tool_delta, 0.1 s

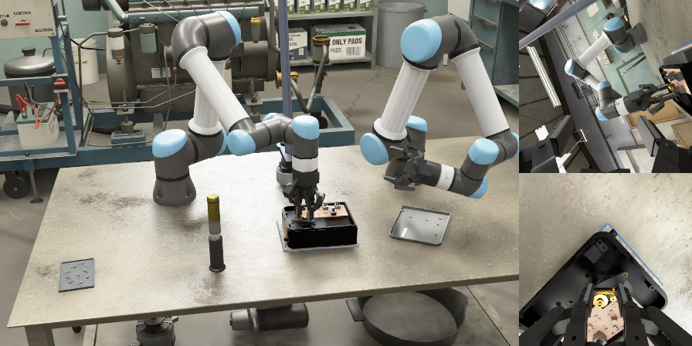R 112 950 1738, -1 100 -1, -78 0 62, 32. L 383 840 1842, -96 -27 12, -29 83 -47, 85. Camera 1045, -1 43 90, 100 3 0

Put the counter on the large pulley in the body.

R497500500500500500488 L500500500
